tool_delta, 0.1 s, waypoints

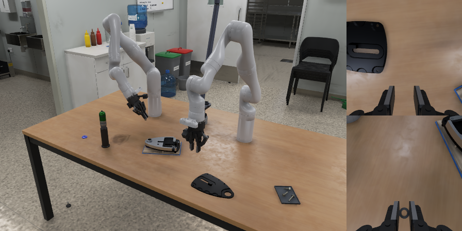R -180 748 1647, 55 82 -16, -30 1 -95, 13. L 105 703 1185, 0 100 0, -79 0 62, 27. Camera 844, 0 42 91, 100 0 0

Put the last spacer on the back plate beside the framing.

R557536536513500480498 L511473496500500460500
